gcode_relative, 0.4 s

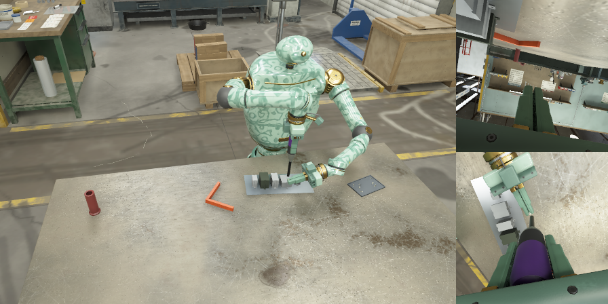R 551 -126 296, 0 0 -100, 98 -18 0, 37. L 548 -110 113, 2 -98 -21, 100 2 0, 2. Base. Camera 1588 -603 1090, -79 17 -59, 20 98 1

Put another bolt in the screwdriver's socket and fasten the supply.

T1 G91 G1 X-0.5 Y0.2 Z-6.0 A0.0 B0.0 C0.0 S20.4
T2 G91 G1 X-0.3 Y-0.6 Z0.1 A0.1 B0.3 C0.2 S0.3
